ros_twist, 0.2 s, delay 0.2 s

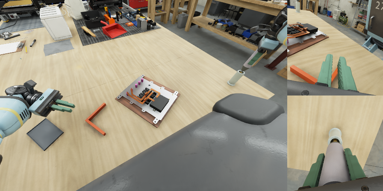R 362 -803 179, 0 0 -100, 42 -91 0, 36. L 548 131 131, -61 -77 -18, -79 62 1, 12. Base. Head -28 52. Camera 186 -36 527, 54 -29 -79, -47 -88 0

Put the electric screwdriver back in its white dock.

right_twist: {linear: {x: -0.001, y: -0.001, z: -0.030}, angular: {x: 0.00, y: 0.00, z: 0.00}}
right_gripper: {position: 0.020}
left_twist: {linear: {x: 0.000, y: 0.000, z: 0.000}, angular: {x: 0.00, y: 0.00, z: 0.00}}
left_gripper: {position: 0.012}
cmd_vel: {linear: {x: 0.000, y: 0.000}, angular: {z: 0.00}}
head: {pan: 0.00, tilt: 0.00}
